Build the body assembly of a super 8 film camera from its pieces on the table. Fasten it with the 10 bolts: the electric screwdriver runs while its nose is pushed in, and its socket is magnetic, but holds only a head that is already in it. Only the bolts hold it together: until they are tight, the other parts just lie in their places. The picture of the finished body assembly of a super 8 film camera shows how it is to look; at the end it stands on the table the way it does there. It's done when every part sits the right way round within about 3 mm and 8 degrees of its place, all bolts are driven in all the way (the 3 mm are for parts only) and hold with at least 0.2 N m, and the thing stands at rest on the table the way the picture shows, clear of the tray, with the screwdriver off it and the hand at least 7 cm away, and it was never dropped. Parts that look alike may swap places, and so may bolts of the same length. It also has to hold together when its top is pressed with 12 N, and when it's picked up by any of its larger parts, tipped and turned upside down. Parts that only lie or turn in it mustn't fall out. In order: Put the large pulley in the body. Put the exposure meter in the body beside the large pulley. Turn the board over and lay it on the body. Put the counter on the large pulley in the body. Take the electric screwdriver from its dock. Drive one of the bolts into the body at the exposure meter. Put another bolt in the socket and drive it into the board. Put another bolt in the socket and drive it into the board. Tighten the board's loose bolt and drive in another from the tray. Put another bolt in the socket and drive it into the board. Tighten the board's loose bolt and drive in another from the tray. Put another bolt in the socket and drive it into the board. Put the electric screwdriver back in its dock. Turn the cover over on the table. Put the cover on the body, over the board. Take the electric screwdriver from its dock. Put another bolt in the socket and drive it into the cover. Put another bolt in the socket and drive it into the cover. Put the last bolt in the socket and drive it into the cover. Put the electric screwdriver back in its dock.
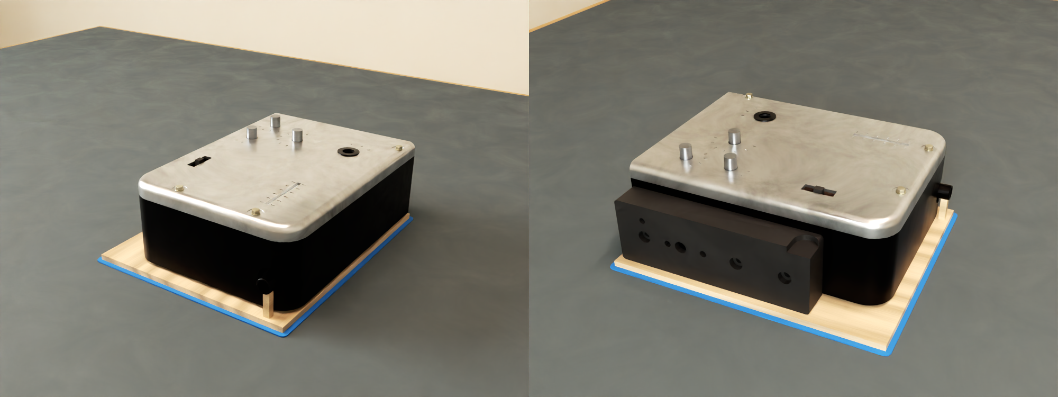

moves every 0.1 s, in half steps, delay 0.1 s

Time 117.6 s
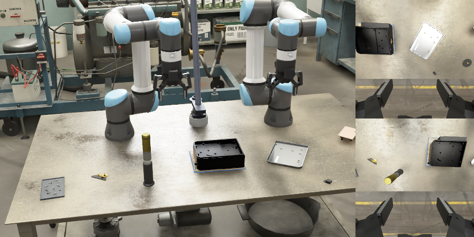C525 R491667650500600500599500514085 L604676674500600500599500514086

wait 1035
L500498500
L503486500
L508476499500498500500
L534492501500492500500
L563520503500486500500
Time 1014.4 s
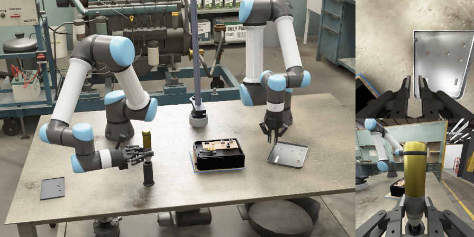C525 R466723645595501530530500405033 L603744703500600500592500461017

hold
hold
hold
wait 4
R500502500
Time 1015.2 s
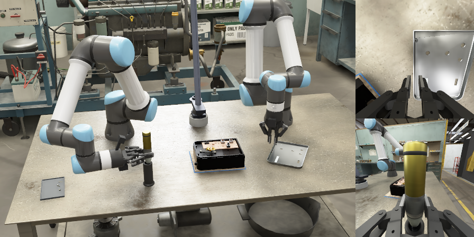C525 R466723645595501530530500405033 L603744703500600500592500461017

R502506501
R502508501
R500498500
hold
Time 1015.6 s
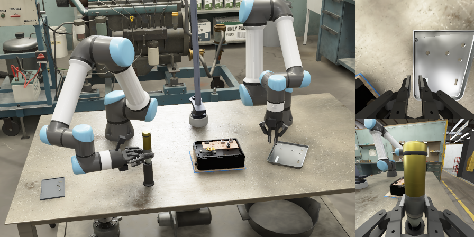C525 R466724645595501530530500405033 L603744703500600500592500461017

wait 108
R500500500
R502502501
R502506501
R500498500
hold
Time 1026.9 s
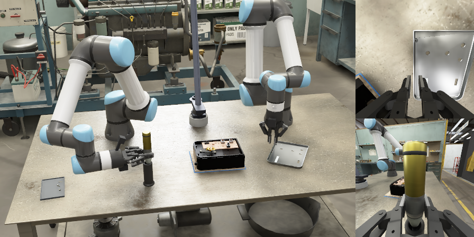C525 R466724645595501530530500405033 L603744703500600500592500461017

R502500501
hold
hold
hold
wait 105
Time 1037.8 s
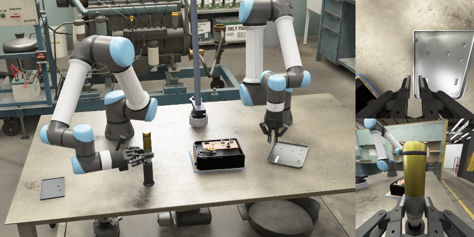C525 R466724645595501530530500405033 L603744703500600500592500461017

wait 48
R497498500
R496500499
R495500496
R497502498
R498504499
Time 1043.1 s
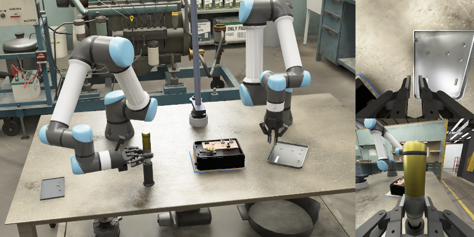C525 R465724645595501530530500405033 L603744703500600500592500461017

R500506500
R500506500
R500506500
R500506500
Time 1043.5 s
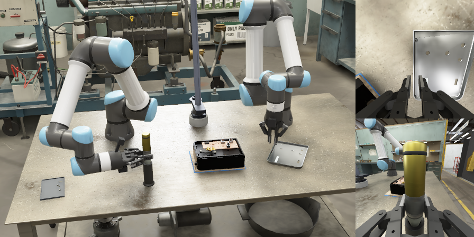C525 R465726645595501530530500405033 L603744703500600500592500461017

R500506503
R502506501
R500498500
hold
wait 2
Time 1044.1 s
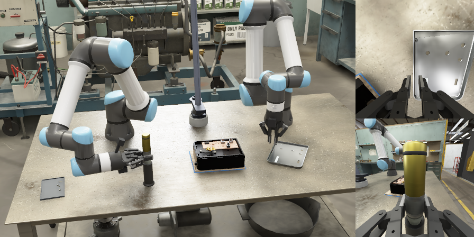C525 R465726645595501530530500405033 L603744703500600500592500461017

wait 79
R502500501500500500523
hold
R500500500
hold
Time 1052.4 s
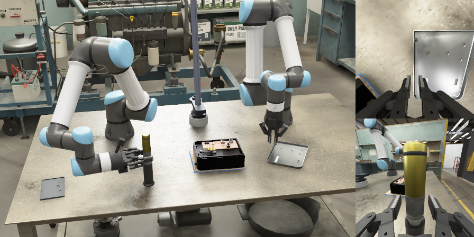C525 R465726645595501530530500405056 L603744703500600500592500461017

R494500498
R482500494
R466500489
R451500485
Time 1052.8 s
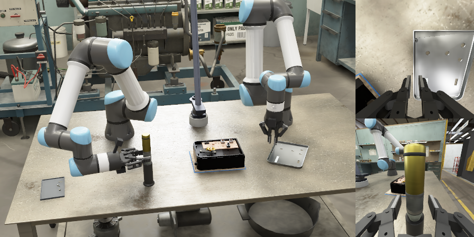C525 R461726644595501530530500405056 L603744703500600500592500461017

R446500481
R446500481
R457498484
R469498488
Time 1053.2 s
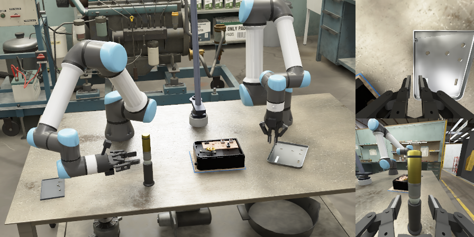C525 R450726640595501530530500405056 L603744703500600500592500461017

R482500494
R492502497
hold
R500500500
